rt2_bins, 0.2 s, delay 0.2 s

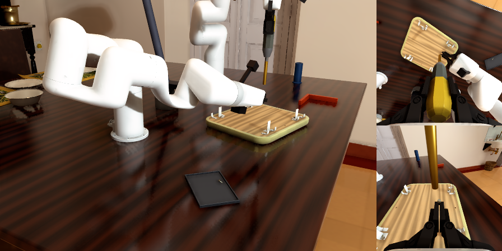R 433 -123 132, 25 93 -28, 96 -27 -3, 2. L 437 -90 355, -1 1 -100, 26 -97 -1, 31. Camera 766 -1201 454, -45 82 -35, 88 48 0

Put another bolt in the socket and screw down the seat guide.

0 128 129 128 128 128 128 255 128 128 128 128 128 128 255
